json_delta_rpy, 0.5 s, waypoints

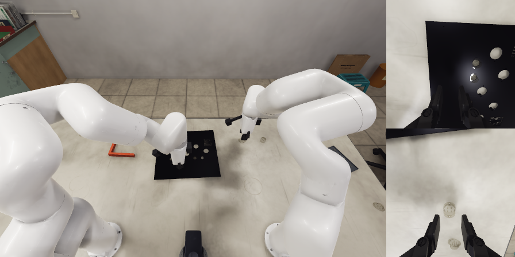R 535 -261 66, 0 -1 -100, 100 -4 0, 38. L 362 63 75, 0 0 -100, 100 10 0, 29. Camera -82 0 806, 66 0 -75, 0 -100 0

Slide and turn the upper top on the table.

{"right": {"position": {"x": 0.1, "y": 0.0, "z": 0.1}, "rotation": {"roll": 0.0, "pitch": 0.0, "yaw": -0.2}}, "left": {"position": {"x": 54.4, "y": 28.9, "z": -38.8}, "rotation": {"roll": -0.2, "pitch": 0.2, "yaw": -2.4}}}
